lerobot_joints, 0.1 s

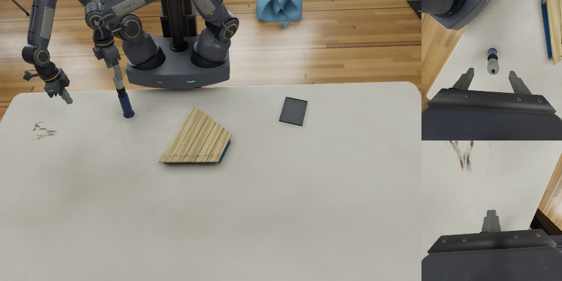R joints 45 15 8 109 -15 50 -124, 329 -423 114, -1 15 -99, -100 -9 0, 0. L joints -53 51 16 76 -21 74 20, 302 -213 233, 0 0 -100, 82 58 0, 80. Torso joints 478. Base. Camera 1290 173 1011, -63 -2 -77, 1 100 -4
{"right_j1.pos": 45.0, "right_j2.pos": 15.3, "right_j3.pos": 7.6, "right_j4.pos": 109.4, "right_j5.pos": -15.1, "right_j6.pos": 49.7, "right_j7.pos": -123.6, "right_grip.pos": 0, "left_j1.pos": -52.7, "left_j2.pos": 50.9, "left_j3.pos": 15.9, "left_j4.pos": 76.0, "left_j5.pos": -21.4, "left_j6.pos": 74.2, "left_j7.pos": 19.5, "left_grip.pos": 73, "t1.pos": 478.1, "forward.pos": 0.0, "left.pos": 0.0, "turn_left.pos": 0.0}

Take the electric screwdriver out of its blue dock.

{"right_j1.pos": 45.1, "right_j2.pos": 15.2, "right_j3.pos": 7.7, "right_j4.pos": 109.4, "right_j5.pos": -15.0, "right_j6.pos": 49.6, "right_j7.pos": -123.8, "right_grip.pos": 0, "left_j1.pos": -52.0, "left_j2.pos": 52.0, "left_j3.pos": 15.3, "left_j4.pos": 78.8, "left_j5.pos": -22.0, "left_j6.pos": 70.3, "left_j7.pos": 19.8, "left_grip.pos": 51, "t1.pos": 478.1, "forward.pos": 0.0, "left.pos": -0.2, "turn_left.pos": 0.0}
